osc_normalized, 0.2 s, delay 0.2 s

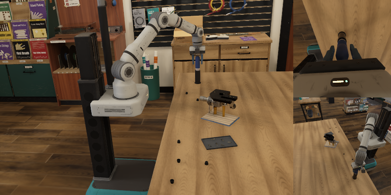R 488 503 161, 1 0 -100, 100 -1 1, 50. Base. Camera 529 -1617 758, -19 91 -38, 98 18 -7

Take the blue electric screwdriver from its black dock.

[-0.002, -0.005, -0.001, 0.004, 0.014, -0.001, 0.82, 0.000, 0.000, 0.000]
